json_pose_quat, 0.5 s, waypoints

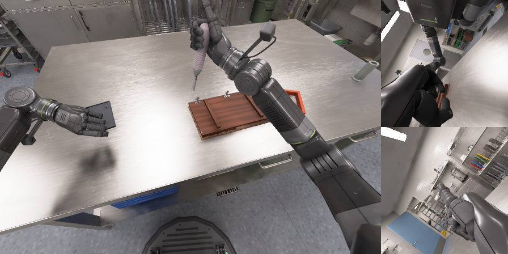R 597 -12 314, 10 97 21, 98 -13 15, 0, tips 66 94 80, 22 36 70, 5 31 63, -11 29 60, -27 38 71. L 455 243 63, 18 -67 -72, 63 64 -45, 3, tips 18 -34 107, 18 -61 108, 6 -43 74, -10 -40 66, -22 -39 59. Base. Camera 157 -4 490, 58 -5 -81, -6 -100 1
{"right": {"position": [0.597, -0.012, 0.314], "rotation": [0.475, -0.433, -0.457, -0.615], "gripper": 0.000, "thumb": [0.066, 0.094, 0.080], "index": [0.022, 0.036, 0.070], "middle": [0.005, 0.031, 0.063], "ring": [-0.011, 0.029, 0.060], "little": [-0.027, 0.038, 0.071]}, "left": {"position": [0.455, 0.243, 0.063], "rotation": [0.201, 0.282, 0.883, -0.317], "gripper": 0.003, "thumb": [0.018, -0.034, 0.107], "index": [0.018, -0.061, 0.108], "middle": [0.006, -0.043, 0.074], "ring": [-0.010, -0.040, 0.066], "little": [-0.022, -0.039, 0.059]}, "base": [0.000, 0.000, 0.000]}

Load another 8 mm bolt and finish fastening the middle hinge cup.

{"right": {"position": [0.638, -0.115, 0.301], "rotation": [0.390, -0.520, -0.433, -0.625], "thumb": [0.064, 0.096, 0.080], "index": [0.022, 0.037, 0.064], "middle": [0.005, 0.035, 0.056], "ring": [-0.012, 0.032, 0.055], "little": [-0.027, 0.039, 0.068]}, "left": {"position": [0.467, 0.251, 0.074], "rotation": [0.123, 0.115, 0.938, -0.303], "thumb": [0.018, -0.035, 0.106], "index": [0.018, -0.060, 0.108], "little": [-0.021, -0.039, 0.059]}}
